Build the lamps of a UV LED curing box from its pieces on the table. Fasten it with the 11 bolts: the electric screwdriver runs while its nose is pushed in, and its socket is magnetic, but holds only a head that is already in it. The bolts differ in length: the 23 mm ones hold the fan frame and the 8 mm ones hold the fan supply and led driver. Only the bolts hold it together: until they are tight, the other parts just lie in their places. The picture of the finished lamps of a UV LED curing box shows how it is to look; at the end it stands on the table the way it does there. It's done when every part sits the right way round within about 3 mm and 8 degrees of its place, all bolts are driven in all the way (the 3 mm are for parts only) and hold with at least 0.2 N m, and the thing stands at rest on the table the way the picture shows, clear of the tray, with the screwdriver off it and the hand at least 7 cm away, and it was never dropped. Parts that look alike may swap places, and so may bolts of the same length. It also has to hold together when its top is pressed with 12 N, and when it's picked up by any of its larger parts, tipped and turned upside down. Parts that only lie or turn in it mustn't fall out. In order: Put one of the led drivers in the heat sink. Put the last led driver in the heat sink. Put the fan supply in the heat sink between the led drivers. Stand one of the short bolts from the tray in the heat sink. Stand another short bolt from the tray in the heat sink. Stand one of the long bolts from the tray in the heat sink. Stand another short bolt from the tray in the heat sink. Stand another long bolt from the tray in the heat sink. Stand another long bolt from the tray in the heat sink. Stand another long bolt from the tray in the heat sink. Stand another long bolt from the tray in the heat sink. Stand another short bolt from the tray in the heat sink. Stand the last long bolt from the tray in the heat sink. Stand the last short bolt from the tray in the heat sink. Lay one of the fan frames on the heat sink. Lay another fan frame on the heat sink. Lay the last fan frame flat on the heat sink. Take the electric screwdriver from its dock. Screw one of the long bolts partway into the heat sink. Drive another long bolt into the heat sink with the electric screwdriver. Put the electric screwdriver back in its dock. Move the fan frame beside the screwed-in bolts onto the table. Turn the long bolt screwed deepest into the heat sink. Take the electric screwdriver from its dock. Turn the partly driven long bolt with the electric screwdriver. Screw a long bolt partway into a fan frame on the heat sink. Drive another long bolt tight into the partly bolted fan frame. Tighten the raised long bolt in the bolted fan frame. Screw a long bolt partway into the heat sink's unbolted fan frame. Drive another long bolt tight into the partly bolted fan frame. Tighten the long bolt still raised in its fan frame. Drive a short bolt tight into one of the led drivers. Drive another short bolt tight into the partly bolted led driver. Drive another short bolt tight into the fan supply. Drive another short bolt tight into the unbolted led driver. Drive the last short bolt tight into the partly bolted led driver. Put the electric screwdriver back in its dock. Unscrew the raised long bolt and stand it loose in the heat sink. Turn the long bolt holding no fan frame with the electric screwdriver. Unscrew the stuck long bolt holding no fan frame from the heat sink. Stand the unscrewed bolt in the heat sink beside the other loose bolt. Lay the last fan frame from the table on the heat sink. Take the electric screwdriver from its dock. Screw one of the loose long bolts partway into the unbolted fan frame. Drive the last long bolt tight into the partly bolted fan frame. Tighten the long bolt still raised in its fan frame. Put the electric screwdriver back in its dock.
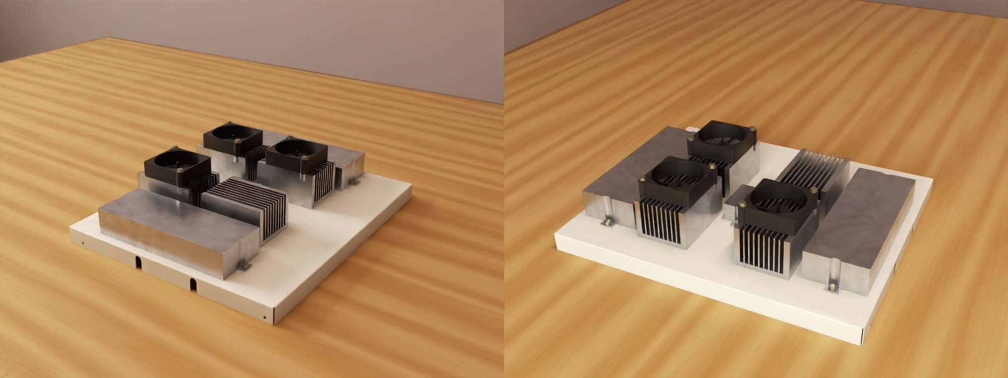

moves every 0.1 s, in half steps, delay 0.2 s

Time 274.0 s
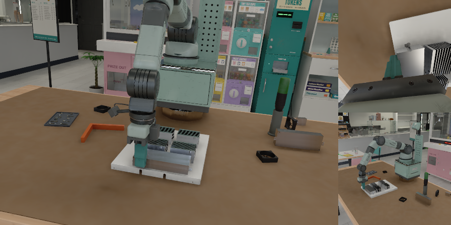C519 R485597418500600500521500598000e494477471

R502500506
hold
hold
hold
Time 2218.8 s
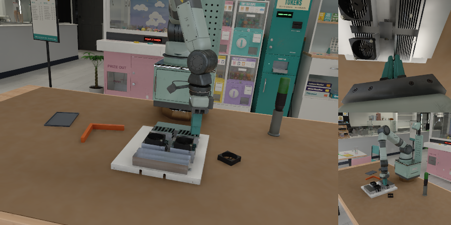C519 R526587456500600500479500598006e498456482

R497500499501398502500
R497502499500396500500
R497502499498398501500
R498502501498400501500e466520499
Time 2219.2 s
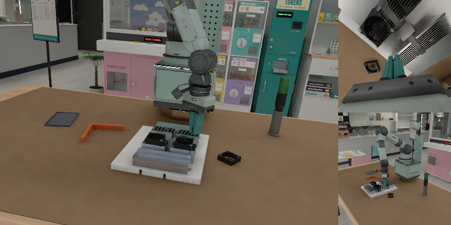C519 R526587456500600501418499557006e490460482

R498502501500410500500
R498502501500422500500
R498502501501432502500
R498502501501442502500
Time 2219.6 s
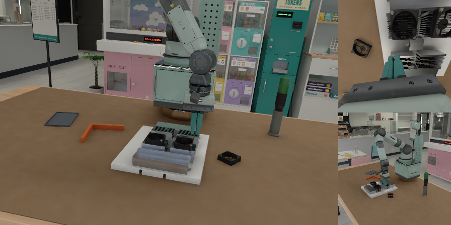C519 R526587456500600500400500493006e483463482

R498502501500464500500
R498502501500484500500
hold
hold
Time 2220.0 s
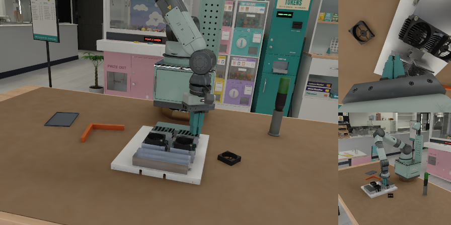C519 R526587456500600499409500459006e482464482

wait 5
R498502501501504502515
R498502501501504502505
hold
hold
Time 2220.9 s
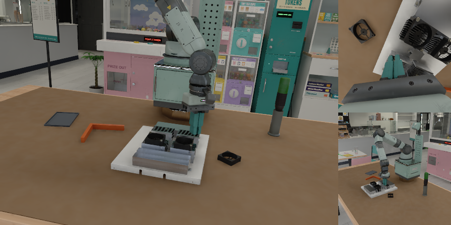C519 R526587456499600500409499458012e482464482

hold
R500498500500512500500
R500498500500528500500
R500500500500546500500
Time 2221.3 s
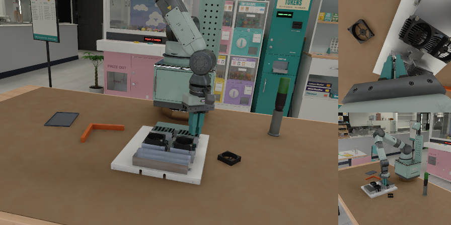C519 R526587457499600500409499460011e482464482

R500500500500562500500
R498500501500578500500
R500500500499594498500
R501500502500602500500e524486500
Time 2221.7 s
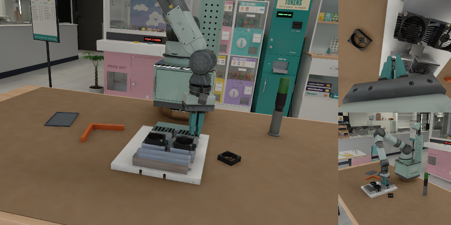C519 R526587456499600500400499495011e486462482

R501500502500604500500
R500500500500604500500
R500500500500602500500
R500500500500604500500
